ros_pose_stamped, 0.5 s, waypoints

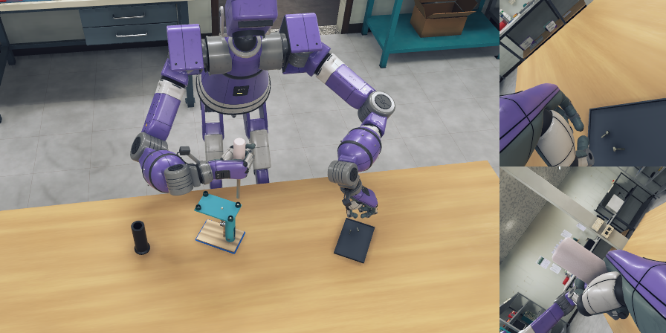R 457 -40 337, -75 66 4, 66 75 2, 0, tips 35 63 103, 20 37 69, 6 36 69, -9 32 63. L 525 303 40, -4 -12 -99, -4 -99 12, 2, tips 18 -34 107, 18 -60 108, 6 -44 74, -10 -40 66. Base. Camera 1502 -246 1362, -68 13 -72, 17 99 3
right_pose: {position: {x: 0.4567, y: -0.0402, z: 0.3366}, orientation: {x: -0.238, y: -0.650, z: -0.263, w: 0.671}}
right_gripper: {position: 0.0000}
right_thumb: {thumb_x: 0.0351, thumb_y: 0.0631, thumb_z: 0.1031}
right_index: {index_x: 0.0197, index_y: 0.0367, index_z: 0.0694}
right_middle: {middle_x: 0.0056, middle_y: 0.0358, middle_z: 0.0687}
right_ring: {ring_x: -0.0093, ring_y: 0.0324, ring_z: 0.0631}
left_pose: {position: {x: 0.5251, y: 0.3035, z: 0.0404}, orientation: {x: 0.998, y: -0.021, z: -0.019, w: 0.062}}
left_gripper: {position: 0.0024}
left_thumb: {thumb_x: 0.0179, thumb_y: -0.0342, thumb_z: 0.1065}
left_index: {index_x: 0.0182, index_y: -0.0596, index_z: 0.1076}
left_middle: {middle_x: 0.0063, middle_y: -0.0437, middle_z: 0.0738}
left_ring: {ring_x: -0.0102, ring_y: -0.0403, ring_z: 0.0656}
base: {forward: 0.0000, left: 0.0000, turn_left: 0.000}

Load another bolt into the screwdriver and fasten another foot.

right_pose: {position: {x: 0.4561, y: -0.0406, z: 0.3369}, orientation: {x: -0.236, y: -0.651, z: -0.260, w: 0.674}}
right_thumb: {thumb_x: 0.0341, thumb_y: 0.0655, thumb_z: 0.1019}
right_index: {index_x: 0.0216, index_y: 0.0465, index_z: 0.0572}
right_middle: {middle_x: 0.0060, middle_y: 0.0457, middle_z: 0.0567}
right_ring: {ring_x: -0.0098, ring_y: 0.0412, ring_z: 0.0550}
left_pose: {position: {x: 0.5255, y: 0.3054, z: 0.0284}, orientation: {x: 0.999, y: -0.009, z: 0.002, w: 0.040}}
left_gripper: {position: 0.0022}
left_thumb: {thumb_x: 0.0179, thumb_y: -0.0347, thumb_z: 0.1066}
left_index: {index_x: 0.0181, index_y: -0.0594, index_z: 0.1076}
left_middle: {middle_x: 0.0064, middle_y: -0.0433, middle_z: 0.0733}
left_ring: {ring_x: -0.0102, ring_y: -0.0405, ring_z: 0.0650}
base: {forward: -0.0002, left: -0.0004, turn_left: 0.000}
